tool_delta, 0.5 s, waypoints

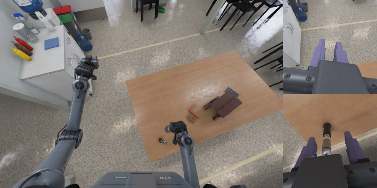R 235 832 18, 0 100 -4, 100 0 2, 60. L -342 528 492, -15 44 89, 98 19 7, 22. Base. Head 0 68. Camera 1128, 0 93 37, 100 0 0

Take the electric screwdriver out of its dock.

R501501500500500500500 L502500500500500500500 B468536444
